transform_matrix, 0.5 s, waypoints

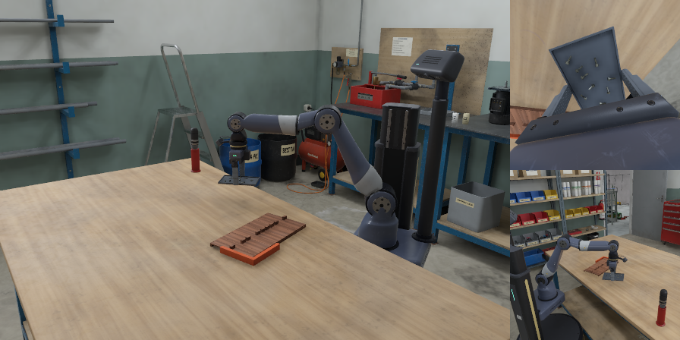R 225 -522 94, 0 1 -100, -96 -29 0, 96. Base. Camera 1689 348 660, -84 -46 -30, -48 88 0
matrix: 0.294 -0.956 -0.005 0.225 -0.956 -0.294 0.013 -0.522 -0.014 0.001 -1.000 0.094; gripper: 0.096
base: 0.000 0.000 0.000

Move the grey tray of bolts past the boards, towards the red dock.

matrix: 0.302 -0.953 -0.001 0.209 -0.953 -0.302 0.007 -0.551 -0.007 -0.001 -1.000 0.041; gripper: 0.086
